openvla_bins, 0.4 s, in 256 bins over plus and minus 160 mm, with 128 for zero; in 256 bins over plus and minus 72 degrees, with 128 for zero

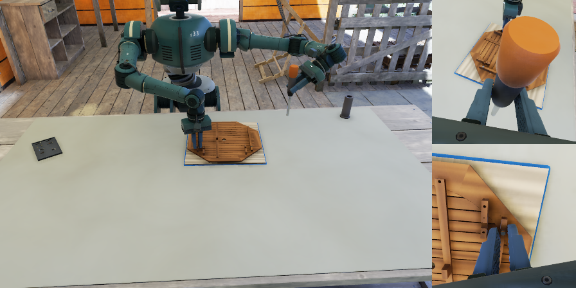R -76 3 1355, 1 83 55, -94 19 -27, 12. L 300 -223 1316, -78 60 20, -21 -55 81, 29. Base. Camera 793, -1 -83 -55

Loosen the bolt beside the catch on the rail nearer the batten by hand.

128 128 128 129 199 175 28 128 128 128 128 128 128 0 128 128 128
